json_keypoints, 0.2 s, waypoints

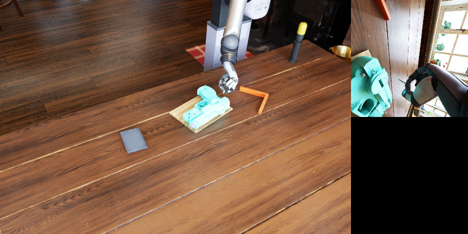R 482 -507 120, 6 -66 -75, 99 11 -2, 0, tips 15 34 90, 16 45 92, 5 38 53, -8 36 47. Base. Camera 1255 -1183 884, -64 38 -67, 50 86 1
{"arm": {"points": [475.4, -427.1, 209.3, 472.4, -507.9, 120.1, 492.3, -505.8, 119.7], "thumb": [14.5, 34.4, 89.7], "index": [16.1, 44.9, 91.7], "middle": [5.3, 37.7, 53.0], "ring": [-8.3, 35.8, 47.0]}, "base": [0.0, 0.0, 0.000]}

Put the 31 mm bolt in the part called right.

{"arm": {"points": [464.8, -417.9, 192.7, 461.2, -498.7, 103.4, 482.0, -496.5, 103.0], "thumb": [15.0, 39.1, 86.8], "index": [16.7, 41.2, 89.0], "middle": [5.3, 38.0, 53.7], "ring": [-8.3, 36.0, 47.6]}, "base": [0.0, 0.4, 0.000]}
